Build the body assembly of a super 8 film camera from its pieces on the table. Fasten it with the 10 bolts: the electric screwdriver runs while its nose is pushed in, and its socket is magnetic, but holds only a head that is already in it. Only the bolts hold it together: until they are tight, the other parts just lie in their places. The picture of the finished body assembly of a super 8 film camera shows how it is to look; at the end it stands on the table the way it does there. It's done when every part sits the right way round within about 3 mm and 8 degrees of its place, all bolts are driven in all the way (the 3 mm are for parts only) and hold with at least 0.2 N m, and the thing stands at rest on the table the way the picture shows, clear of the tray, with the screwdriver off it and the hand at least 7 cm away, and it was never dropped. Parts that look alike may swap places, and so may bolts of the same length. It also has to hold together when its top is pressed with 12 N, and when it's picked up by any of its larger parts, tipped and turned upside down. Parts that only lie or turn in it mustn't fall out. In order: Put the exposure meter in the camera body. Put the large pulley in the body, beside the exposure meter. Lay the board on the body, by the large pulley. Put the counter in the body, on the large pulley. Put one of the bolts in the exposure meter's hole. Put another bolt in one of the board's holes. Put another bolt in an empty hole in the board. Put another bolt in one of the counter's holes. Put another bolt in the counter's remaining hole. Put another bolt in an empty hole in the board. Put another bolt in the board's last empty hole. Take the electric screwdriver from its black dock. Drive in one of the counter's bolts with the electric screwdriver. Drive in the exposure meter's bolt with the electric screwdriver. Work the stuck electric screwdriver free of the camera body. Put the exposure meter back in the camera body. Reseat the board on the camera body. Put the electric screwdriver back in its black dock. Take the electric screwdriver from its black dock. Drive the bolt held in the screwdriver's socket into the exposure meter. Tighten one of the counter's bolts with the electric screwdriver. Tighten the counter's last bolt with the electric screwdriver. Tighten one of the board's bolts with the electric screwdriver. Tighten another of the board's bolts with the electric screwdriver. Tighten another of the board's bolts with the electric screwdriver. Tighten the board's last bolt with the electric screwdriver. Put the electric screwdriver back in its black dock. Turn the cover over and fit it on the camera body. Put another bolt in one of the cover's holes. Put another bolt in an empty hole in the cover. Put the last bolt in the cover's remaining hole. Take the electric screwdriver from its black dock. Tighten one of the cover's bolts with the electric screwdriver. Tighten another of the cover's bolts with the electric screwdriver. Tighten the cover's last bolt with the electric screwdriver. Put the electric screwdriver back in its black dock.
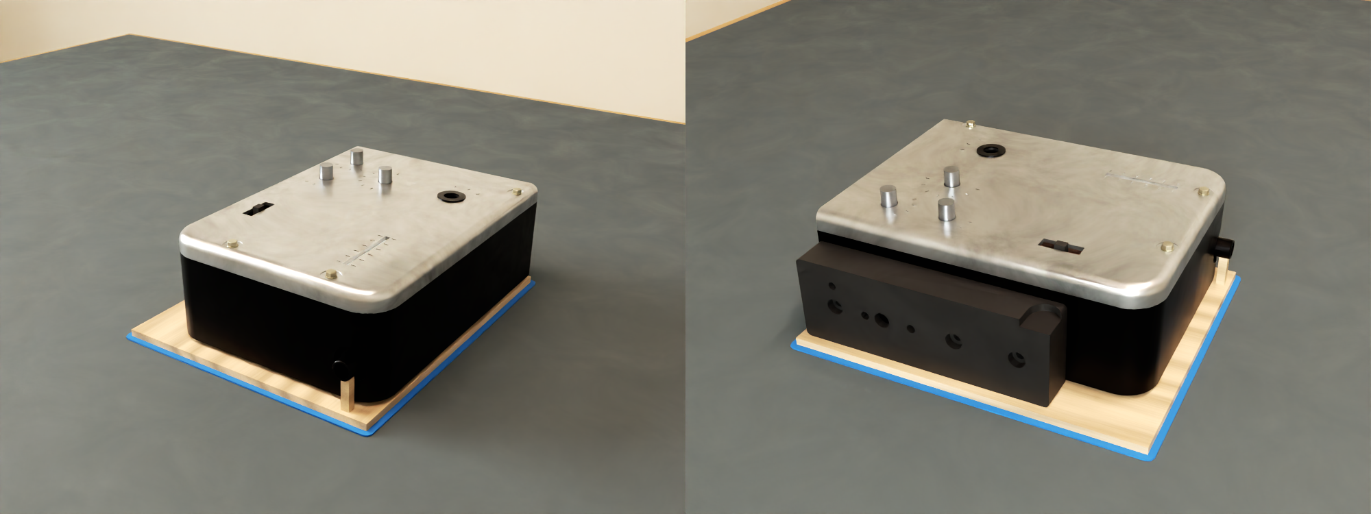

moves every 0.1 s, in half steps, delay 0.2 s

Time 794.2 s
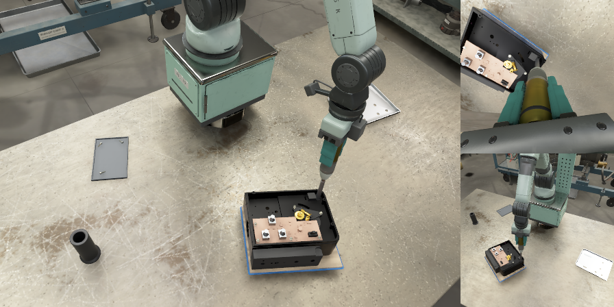C553 R569654364507599487565506576033e529534412

hold
hold
hold
hold
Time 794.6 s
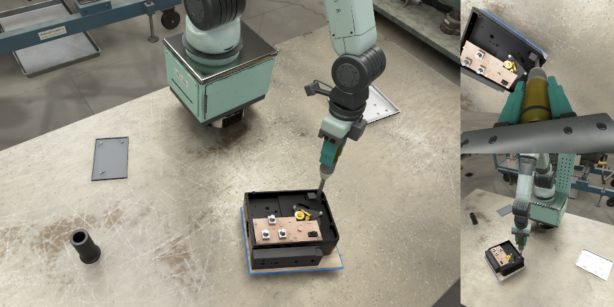C553 R569654364507599487565506576033e529534412

hold
hold
hold
hold
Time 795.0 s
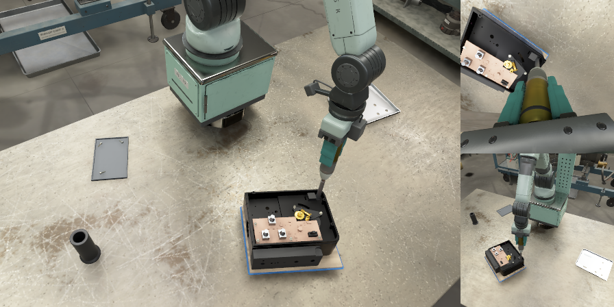C553 R569654364507599487565506576033e529534412

hold
hold
hold
hold
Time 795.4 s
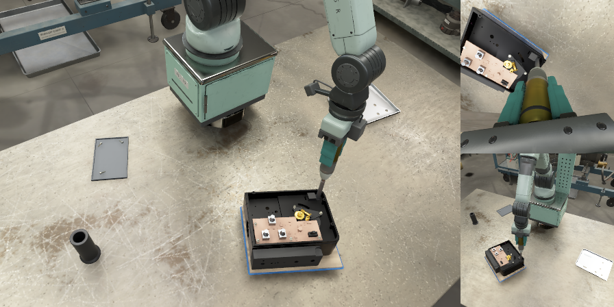C553 R569654364507599487565506576033e529534412

hold
hold
hold
hold
